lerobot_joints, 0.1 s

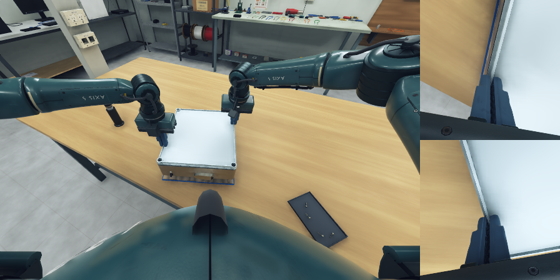R joints 100 16 -118 71 -81 64 -122, 585 -98 119, 18 -2 -98, 8 100 0, 2. L joints 94 39 -104 100 -89 78 55, 467 167 119, 0 0 -100, -8 -100 0, 2. Torso joints 363. Base. Head 0 48. Camera 109 0 529, 67 0 -74, 0 -100 0
{"right_j1.pos": 100.1, "right_j2.pos": 16.2, "right_j3.pos": -117.9, "right_j4.pos": 71.5, "right_j5.pos": -81.1, "right_j6.pos": 64.2, "right_j7.pos": -122.1, "right_grip.pos": 2, "left_j1.pos": 93.9, "left_j2.pos": 39.4, "left_j3.pos": -104.3, "left_j4.pos": 99.8, "left_j5.pos": -89.2, "left_j6.pos": 77.8, "left_j7.pos": 55.4, "left_grip.pos": 2, "t1.pos": 362.9, "forward.pos": 0.0, "left.pos": 0.0, "turn_left.pos": 0.0, "pan.pos": 0.0, "tilt.pos": 47.9}

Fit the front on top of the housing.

{"right_j1.pos": 101.7, "right_j2.pos": 15.9, "right_j3.pos": -119.5, "right_j4.pos": 72.3, "right_j5.pos": -79.8, "right_j6.pos": 63.2, "right_j7.pos": -121.5, "right_grip.pos": 0, "left_j1.pos": 94.3, "left_j2.pos": 39.5, "left_j3.pos": -104.0, "left_j4.pos": 99.6, "left_j5.pos": -88.4, "left_j6.pos": 78.4, "left_j7.pos": 54.8, "left_grip.pos": 0, "t1.pos": 355.3, "forward.pos": 0.0, "left.pos": 0.0, "turn_left.pos": 0.0, "pan.pos": 0.0, "tilt.pos": 47.8}
